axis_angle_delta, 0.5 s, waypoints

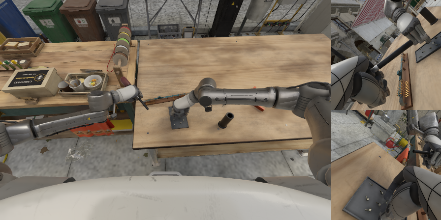R 492 -78 26, 0 0 -100, -10 100 0, 1, tips 18 38 122, 19 64 124, 7 47 80, -11 44 71. L 582 146 73, 41 -27 -87, -40 80 -44, 0, tips 23 -67 114, 22 -45 68, 6 -43 69, -11 -40 64. Base. Head 0 58. Camera 125 1 682, 53 0 -85, 0 -100 0

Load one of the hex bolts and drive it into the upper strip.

right position: -0.7 0.1 -1.8; rotation: -1.00 -0.01 0.02 0.4; gripper: 0.2; thumb: -0.1 0.0 0.0; index: 0.0 0.0 0.0; middle: 0.0 0.0 0.0; ring: 0.0 0.0 0.0
left position: 0.0 0.0 0.1; rotation: 0.97 -0.23 -0.03 0.2; thumb: 0.1 -0.3 -0.2; index: 0.0 -0.2 -0.4; middle: 0.0 -0.8 -0.5; ring: 0.0 -0.7 -0.7
base: 0.0 0.0 0.0
